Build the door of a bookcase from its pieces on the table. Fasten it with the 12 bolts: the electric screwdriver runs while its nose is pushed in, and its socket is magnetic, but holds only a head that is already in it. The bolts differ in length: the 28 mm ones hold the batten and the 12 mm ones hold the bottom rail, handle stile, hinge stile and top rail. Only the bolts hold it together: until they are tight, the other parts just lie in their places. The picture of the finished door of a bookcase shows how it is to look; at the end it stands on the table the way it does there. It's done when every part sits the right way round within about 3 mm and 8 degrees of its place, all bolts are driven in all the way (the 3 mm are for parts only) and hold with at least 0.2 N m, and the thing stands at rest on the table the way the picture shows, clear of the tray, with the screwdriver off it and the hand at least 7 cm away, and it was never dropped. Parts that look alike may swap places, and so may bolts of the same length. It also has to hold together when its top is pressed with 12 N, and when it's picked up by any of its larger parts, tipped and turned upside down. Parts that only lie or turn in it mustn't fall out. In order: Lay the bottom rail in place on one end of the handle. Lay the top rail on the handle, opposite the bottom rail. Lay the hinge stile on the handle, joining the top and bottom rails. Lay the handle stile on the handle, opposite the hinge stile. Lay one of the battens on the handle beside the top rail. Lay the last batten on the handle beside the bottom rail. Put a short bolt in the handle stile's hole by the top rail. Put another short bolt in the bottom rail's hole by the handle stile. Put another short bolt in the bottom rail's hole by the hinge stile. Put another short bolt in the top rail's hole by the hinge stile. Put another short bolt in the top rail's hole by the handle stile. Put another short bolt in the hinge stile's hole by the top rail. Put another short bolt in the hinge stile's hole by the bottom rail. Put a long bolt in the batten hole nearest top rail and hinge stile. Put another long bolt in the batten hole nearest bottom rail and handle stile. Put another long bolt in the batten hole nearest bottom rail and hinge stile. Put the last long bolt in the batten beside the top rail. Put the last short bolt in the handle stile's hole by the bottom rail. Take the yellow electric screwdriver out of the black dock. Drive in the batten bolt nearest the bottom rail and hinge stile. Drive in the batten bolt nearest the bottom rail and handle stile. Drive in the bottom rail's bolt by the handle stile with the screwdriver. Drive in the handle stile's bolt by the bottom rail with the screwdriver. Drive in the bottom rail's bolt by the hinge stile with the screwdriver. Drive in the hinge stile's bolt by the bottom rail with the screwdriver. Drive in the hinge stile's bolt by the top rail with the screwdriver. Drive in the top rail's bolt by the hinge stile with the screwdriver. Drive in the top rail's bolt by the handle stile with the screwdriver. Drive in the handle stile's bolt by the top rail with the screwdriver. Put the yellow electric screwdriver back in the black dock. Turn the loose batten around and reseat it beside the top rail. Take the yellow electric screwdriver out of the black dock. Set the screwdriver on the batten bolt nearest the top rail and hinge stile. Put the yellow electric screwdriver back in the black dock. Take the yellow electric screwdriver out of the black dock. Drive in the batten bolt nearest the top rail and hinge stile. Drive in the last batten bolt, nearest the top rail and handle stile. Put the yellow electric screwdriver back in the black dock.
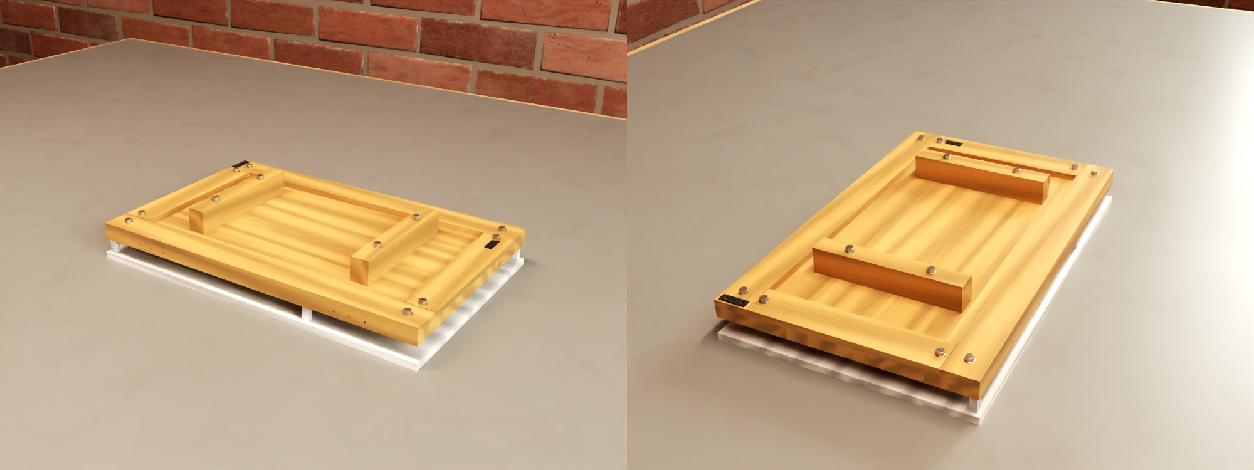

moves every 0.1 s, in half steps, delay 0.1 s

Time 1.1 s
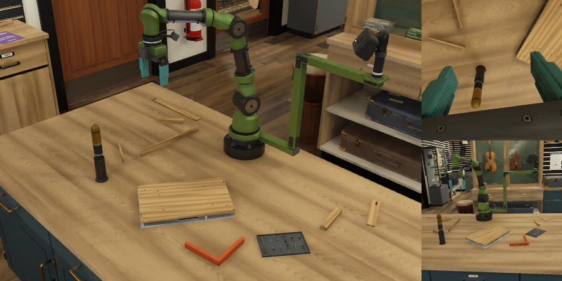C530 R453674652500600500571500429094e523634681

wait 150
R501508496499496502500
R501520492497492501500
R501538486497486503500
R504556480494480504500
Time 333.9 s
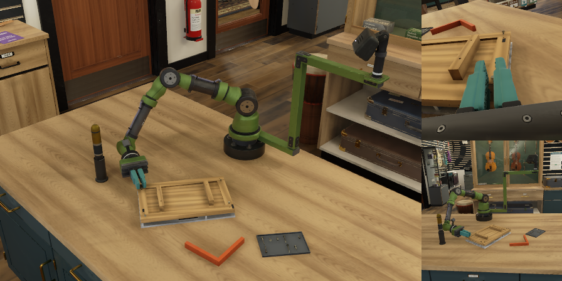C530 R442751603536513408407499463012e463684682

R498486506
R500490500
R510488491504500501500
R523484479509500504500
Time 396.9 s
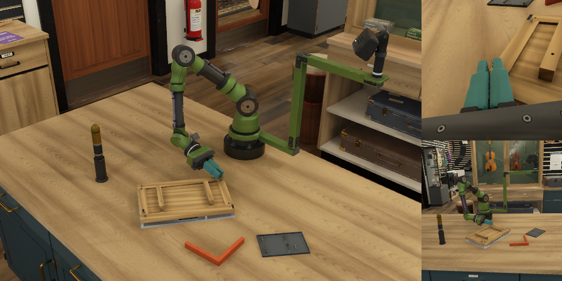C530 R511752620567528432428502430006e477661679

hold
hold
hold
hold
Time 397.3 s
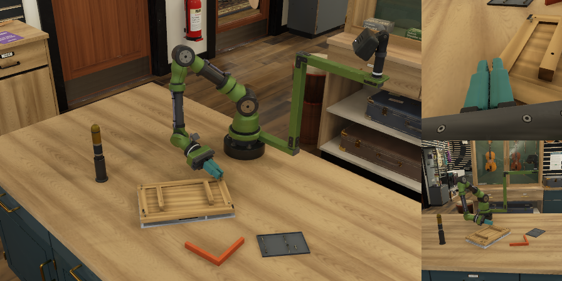C530 R511752620567528432428502430006e477661679

hold
hold
hold
hold
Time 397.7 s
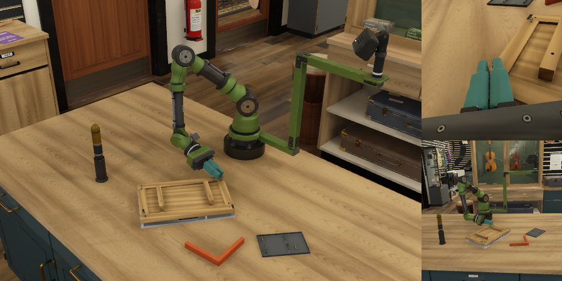C530 R511752620567528432428502430006e477661679

hold
hold
hold
hold
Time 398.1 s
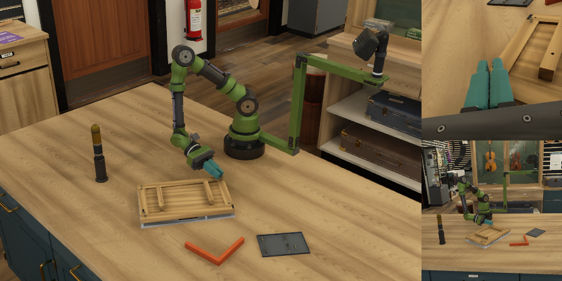C530 R511752620567528432428502430006e477661679

hold
hold
hold
hold
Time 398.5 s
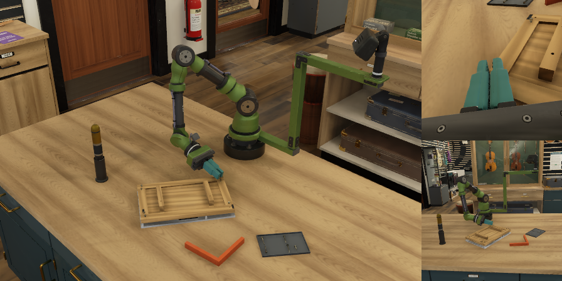C530 R511752620567528432428502430006e477661679

hold
hold
hold
hold
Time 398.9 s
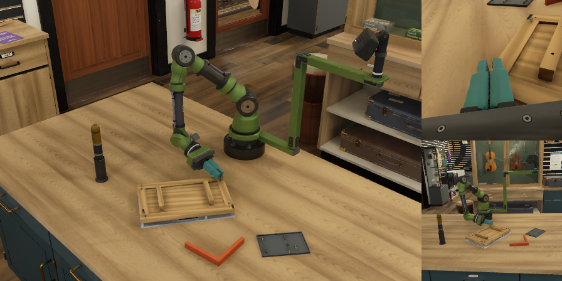C530 R511752620567528432428502430006e477661679

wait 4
R500500500500500500515
R500500500500500500504
R500498500
R500496500
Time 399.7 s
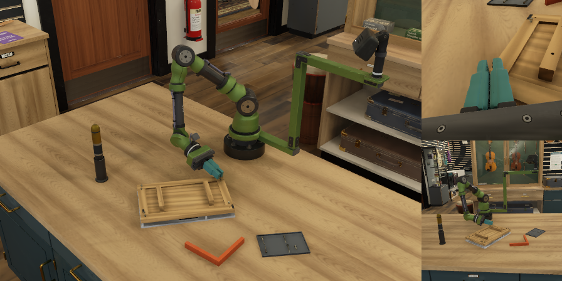C530 R511752620567528432428502430010e477661679

R499492502
R496486505
R494482504
R497484503
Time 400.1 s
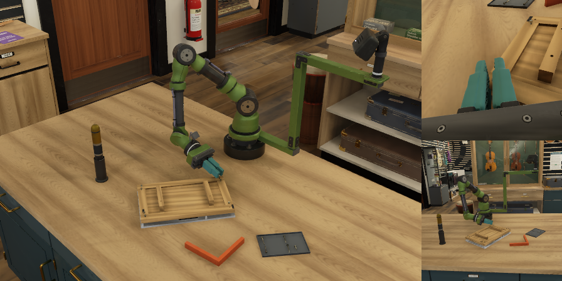C530 R511751620567528432428502430010e478659680

R497488501
R500488496504502501500
R500486489508502507500
R499482482512504513500
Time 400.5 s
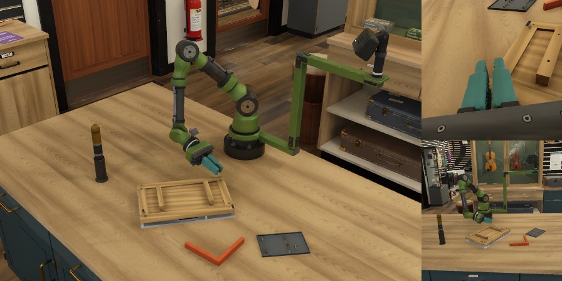C530 R510748620567529432428502431010e481656680

R498480478517506517500
R496478473522506520500
R495478470525508523500
R496478468526508526500
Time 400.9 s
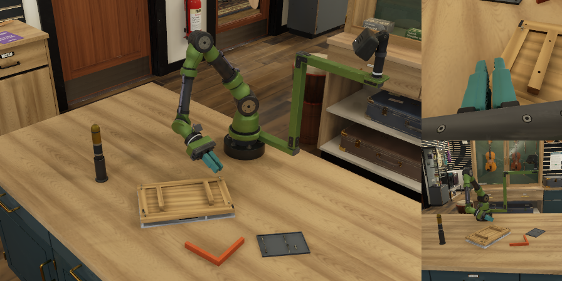C530 R510743616560546434425502433010e495646676

R498478467527508524500
R497476464525510523500
R500476463525512523500
R500476461526512521500
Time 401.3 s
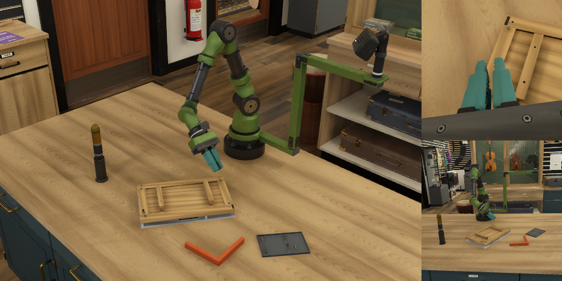C530 R509739609546568442421501438010e514637675

R502476458529512520500
R501476453529512520500
R504480448527514519504
R509486441526516517500
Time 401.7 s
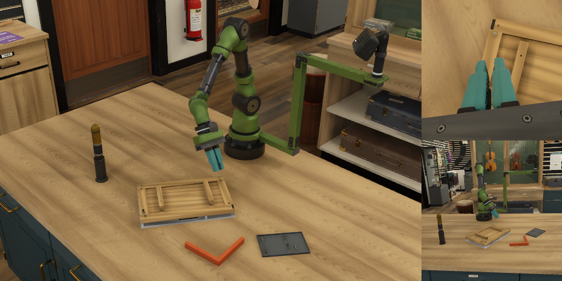C530 R509733599529584455416500445010e524635675

R515490435526518517500
R520494428524520516500
R525496422521522513500
R530500419516524509500
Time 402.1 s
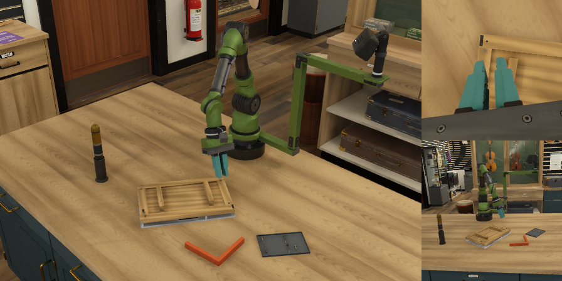C530 R512731585513594470411498455014e524637667

R538502416512524507500
R542506416510522508503
R546510417508522507500
R548518422506522507500
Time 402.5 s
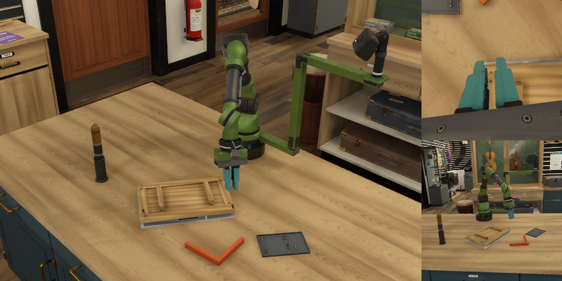C530 R520731567503598479405496470014e525643650

R551528428506520507500
R551538432508518507495
R552546435510518506500
R552550441512518507500
